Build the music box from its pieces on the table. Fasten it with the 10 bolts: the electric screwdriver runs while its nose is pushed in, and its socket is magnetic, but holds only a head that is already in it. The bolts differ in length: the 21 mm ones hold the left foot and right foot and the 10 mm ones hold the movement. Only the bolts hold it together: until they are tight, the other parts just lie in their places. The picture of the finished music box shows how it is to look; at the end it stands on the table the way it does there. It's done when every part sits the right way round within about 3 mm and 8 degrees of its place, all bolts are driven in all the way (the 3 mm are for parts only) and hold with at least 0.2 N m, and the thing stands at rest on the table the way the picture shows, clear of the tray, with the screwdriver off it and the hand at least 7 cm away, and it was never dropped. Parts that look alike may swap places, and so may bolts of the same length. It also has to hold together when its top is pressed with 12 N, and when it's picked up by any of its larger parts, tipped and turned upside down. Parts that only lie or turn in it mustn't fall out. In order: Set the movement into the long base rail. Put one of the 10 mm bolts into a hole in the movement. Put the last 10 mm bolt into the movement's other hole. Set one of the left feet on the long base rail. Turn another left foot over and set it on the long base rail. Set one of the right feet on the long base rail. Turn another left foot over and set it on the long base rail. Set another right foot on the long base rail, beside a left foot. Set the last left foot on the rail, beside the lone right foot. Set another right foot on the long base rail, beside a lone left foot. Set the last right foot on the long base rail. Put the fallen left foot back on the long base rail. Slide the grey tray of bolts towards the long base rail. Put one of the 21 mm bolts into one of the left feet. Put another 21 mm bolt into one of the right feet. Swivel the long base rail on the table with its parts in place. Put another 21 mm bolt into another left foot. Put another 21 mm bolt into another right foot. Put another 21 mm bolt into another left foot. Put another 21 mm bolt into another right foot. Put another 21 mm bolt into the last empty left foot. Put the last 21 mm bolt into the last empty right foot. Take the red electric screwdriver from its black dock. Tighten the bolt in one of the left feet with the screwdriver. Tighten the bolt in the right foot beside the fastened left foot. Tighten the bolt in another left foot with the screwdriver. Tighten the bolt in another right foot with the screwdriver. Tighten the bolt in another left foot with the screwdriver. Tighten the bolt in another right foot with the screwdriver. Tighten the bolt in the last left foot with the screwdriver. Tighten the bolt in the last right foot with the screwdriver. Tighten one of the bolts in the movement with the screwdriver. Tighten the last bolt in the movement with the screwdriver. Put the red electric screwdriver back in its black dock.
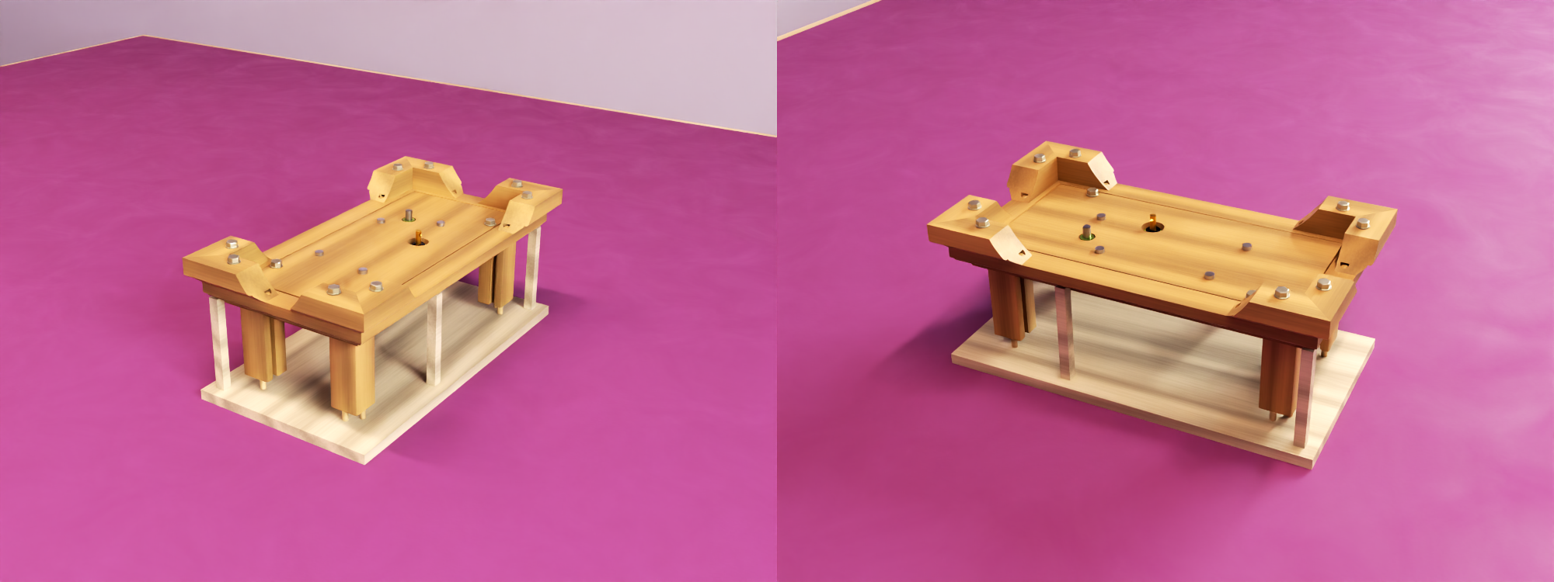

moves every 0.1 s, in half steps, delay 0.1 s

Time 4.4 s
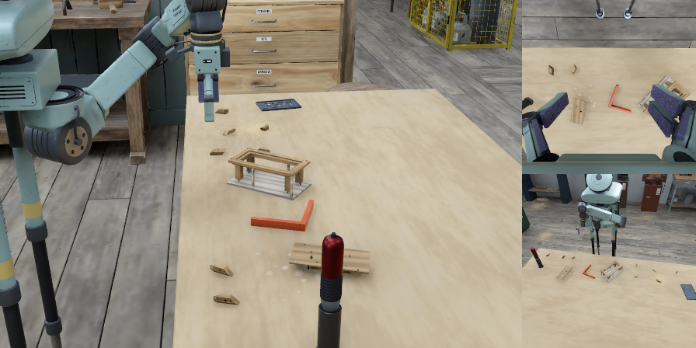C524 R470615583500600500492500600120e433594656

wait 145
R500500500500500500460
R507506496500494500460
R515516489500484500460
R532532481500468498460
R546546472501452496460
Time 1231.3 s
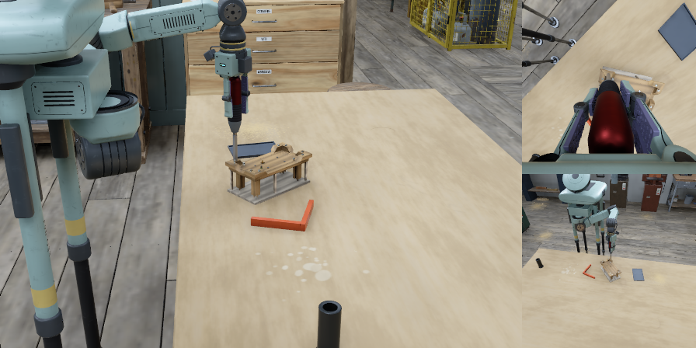C524 R481634645501600500558500581035e394589628

R497496487508500500500e494502500
R497498481515500500500
R496502476516500500500
R496504474518500501500e489498493
R495506470520500501500e492504498
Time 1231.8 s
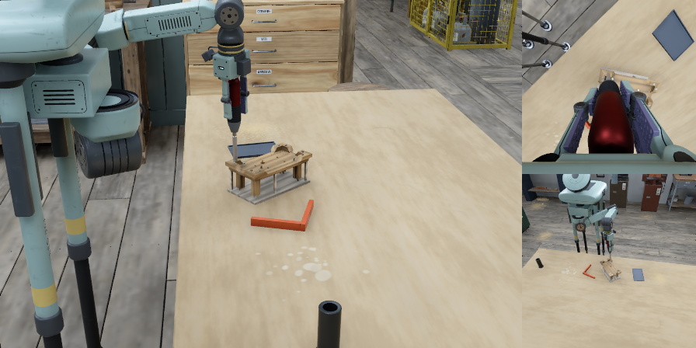C524 R481633640502599514558488580035e391588627

R497508470520500501500e498506501
R497508470520498501500e500502502
R497508472520498503500
R497510472520500503500e506496500
R498510475516500502500
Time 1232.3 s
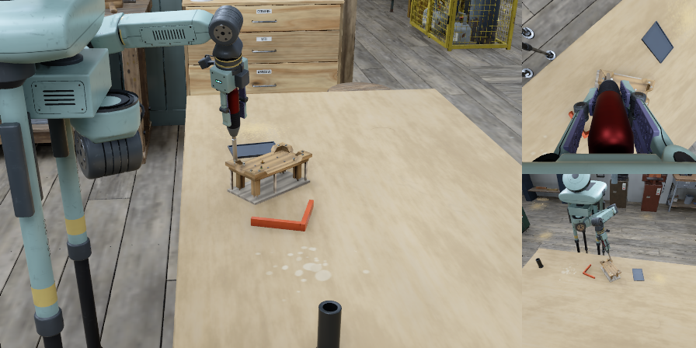C524 R480635632503594535558470576035e390588626

R499508481512498501500
R499504487506498501500
R500500494
hold
R499496498e507504506
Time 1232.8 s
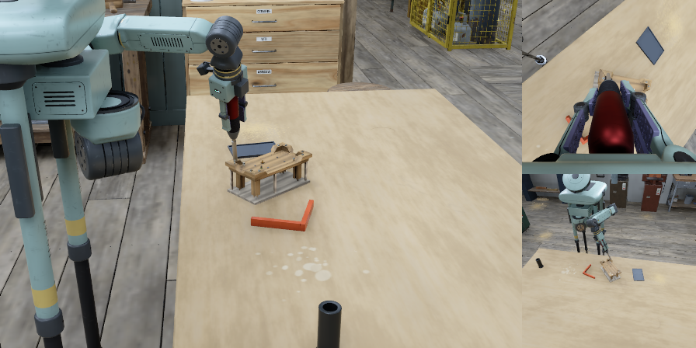C524 R480635630503591541557464574035e391587626

R500490494
R502480492495500503500e512508509
R503470505489500501500
R503464521477500500500
R500468533468500502500
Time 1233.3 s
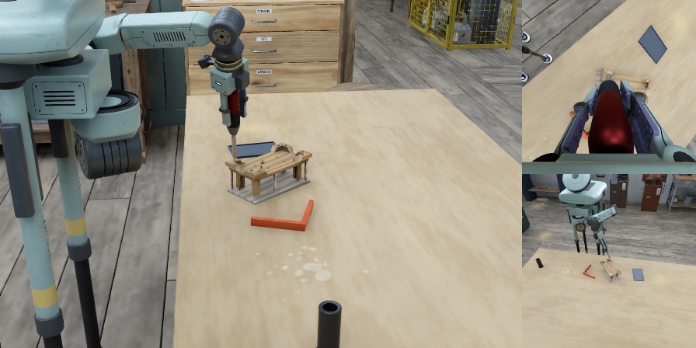C524 R480630630502595533558472577035e392589628

R501478537465500501500e502500500
R501488535465500501500e504496499
R501492535467500502500
R501500527475500502500
R502512517485500500500
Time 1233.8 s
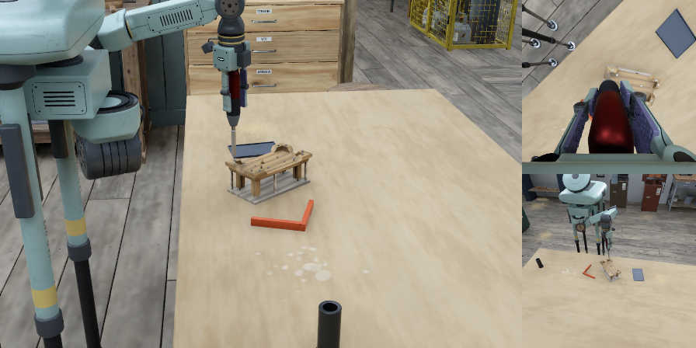C524 R481628639500600502558499581035e395592629

R501512504
R500504500500500500500
hold
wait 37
R500498500498500500500
R502500499
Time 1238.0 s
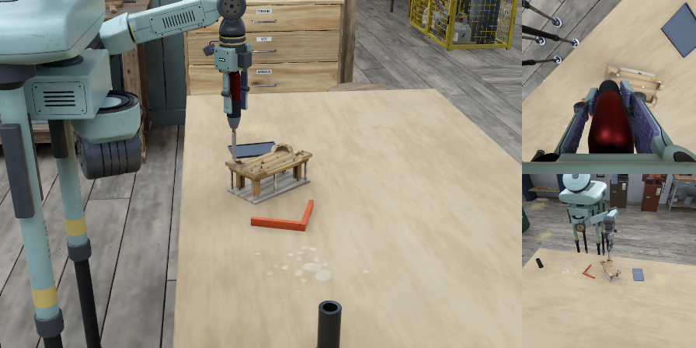C524 R481629640500600500558500581035e395593630

R502502499
R502502500
R500502500
R500502500
hold
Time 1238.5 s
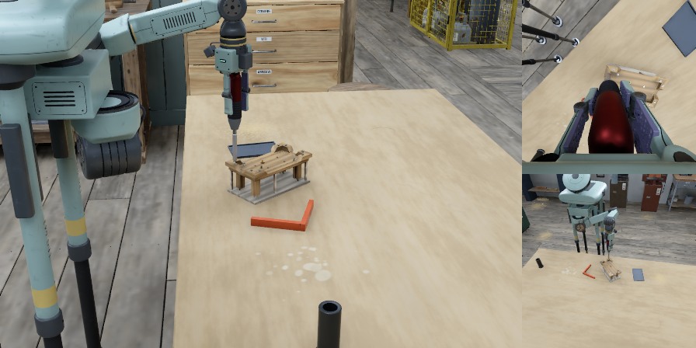C524 R481630640500600499558501581035e395593630

R502502500
hold
hold
hold
hold
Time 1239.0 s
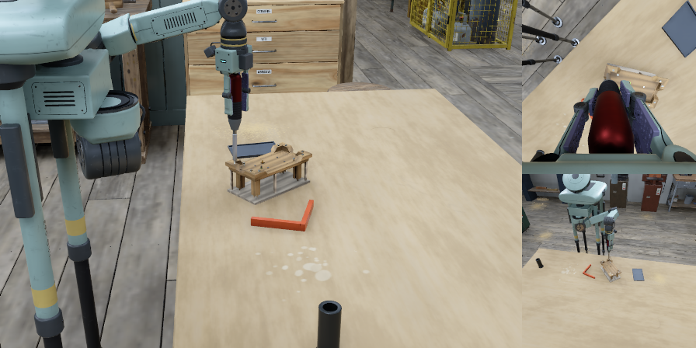C524 R482630640499600500558501581035e395593630

hold
hold
hold
R499502498
R498504500
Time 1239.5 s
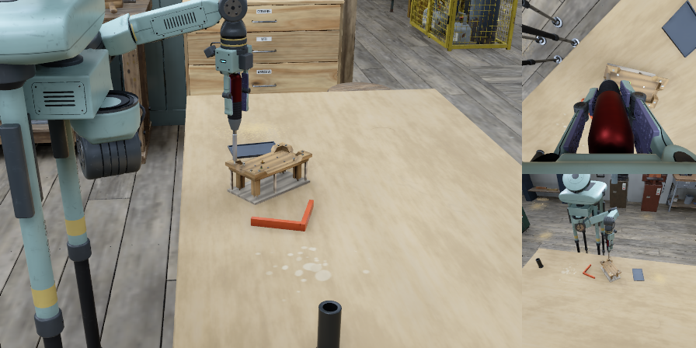C524 R481630640500600500558500581035e395593630

R498506500
hold
hold
hold
R500504500
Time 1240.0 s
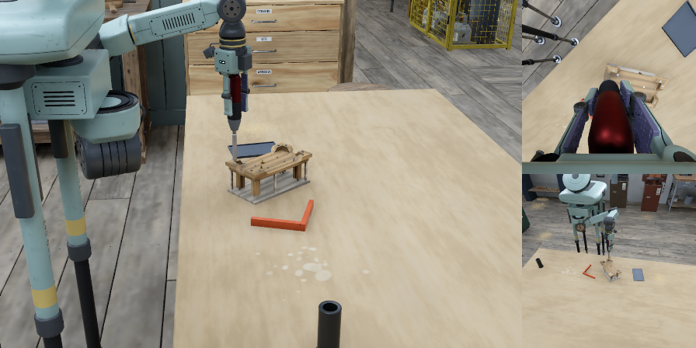C524 R481631640501600500558500581035e395594630

R500506500
hold
R500504500
hold
R498504500
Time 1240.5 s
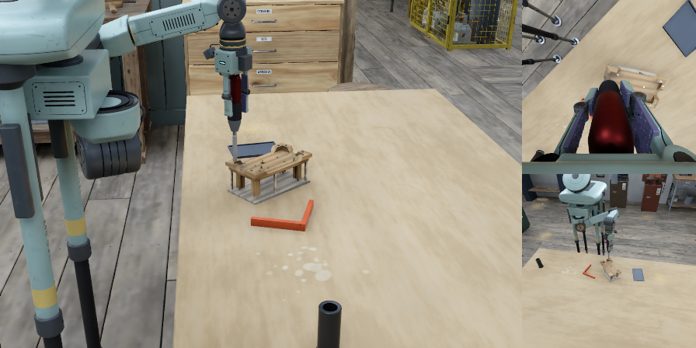C524 R481631640500600500558500581035e395594630

hold
hold
R500504500
hold
hold
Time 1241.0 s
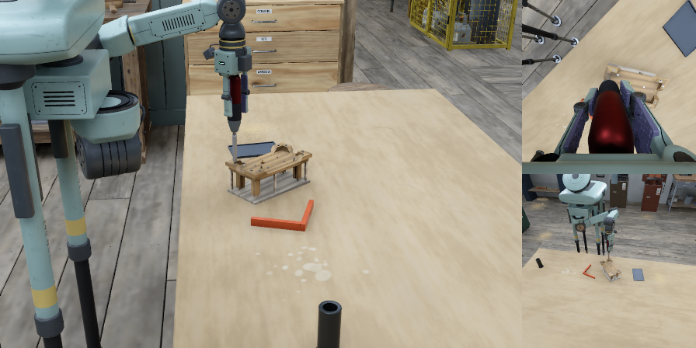C524 R481632640500600500558500581035e394594630

R500504500
hold
hold
hold
Re491454479
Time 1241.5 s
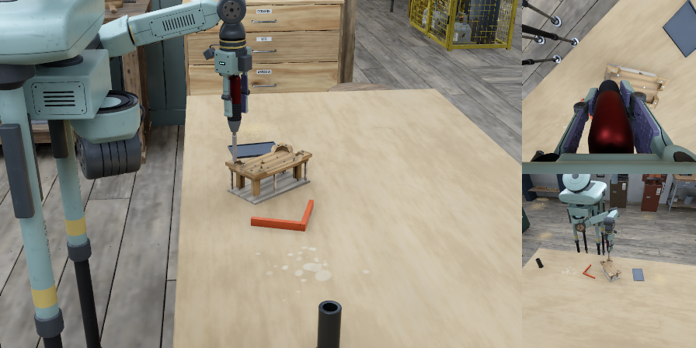C524 R481632640500600500558500581035e394594630

hold
hold
hold
R500504500
R499504498
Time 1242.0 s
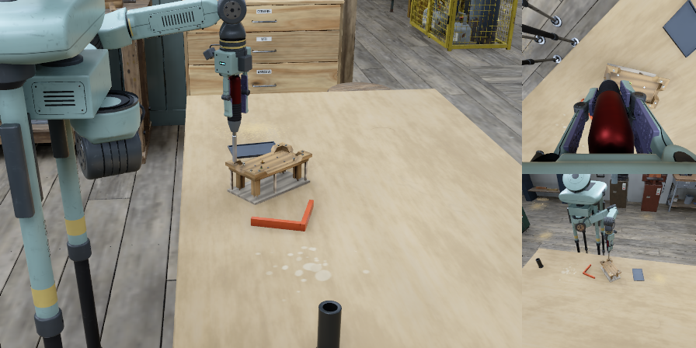C524 R481632640500600500558500581035e393588627

hold
R500506498
R502506500
hold
R500504502
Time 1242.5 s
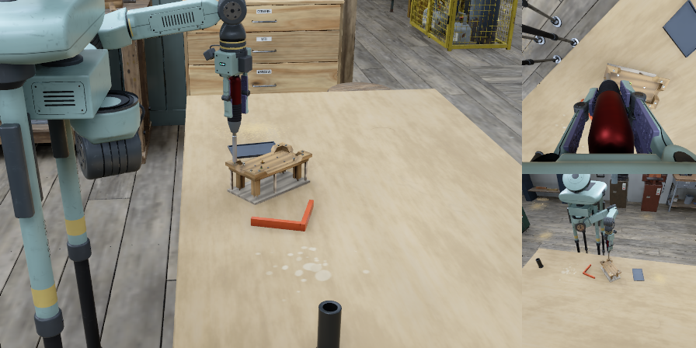C524 R481632640500600500558500581035e394588627

R498504501
hold
R498504500
hold
hold
